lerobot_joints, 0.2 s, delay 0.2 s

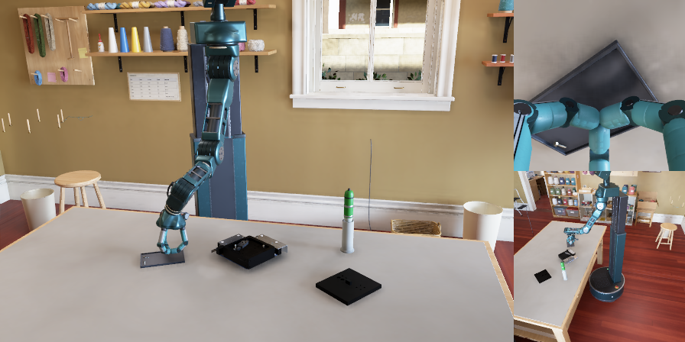R joints 31 25 60 -33 -98 -48, 427 -287 776, 18 -15 -97, 93 35 12, 1, tips 0 -9 136, 8 4 136, -8 4 136. Torso joints 726. Base. Camera 1959 -369 1548, -92 24 -30, 26 96 -3
{"j1.pos": 31.4, "j2.pos": 25.1, "j3.pos": 59.8, "j4.pos": -32.5, "j5.pos": -97.8, "j6.pos": -48.0, "grip.pos": 1, "thumb_x.pos": 0.0, "thumb_y.pos": -8.5, "thumb_z.pos": 135.7, "index_x.pos": 7.6, "index_y.pos": 4.4, "index_z.pos": 136.0, "middle_x.pos": -7.6, "middle_y.pos": 4.4, "middle_z.pos": 135.5, "t1.pos": 726.1, "forward.pos": 0.0, "left.pos": 0.0, "turn_left.pos": 0.0}

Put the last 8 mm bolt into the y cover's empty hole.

{"j1.pos": 29.8, "j2.pos": 24.2, "j3.pos": 62.4, "j4.pos": -36.5, "j5.pos": -94.9, "j6.pos": -60.0, "grip.pos": 0, "thumb_x.pos": 0.0, "thumb_y.pos": -6.6, "thumb_z.pos": 134.5, "index_x.pos": 3.9, "index_y.pos": 2.6, "index_z.pos": 133.8, "middle_x.pos": -4.7, "middle_y.pos": 2.5, "middle_z.pos": 133.5, "t1.pos": 726.1, "forward.pos": 0.0, "left.pos": 0.0, "turn_left.pos": 0.0}
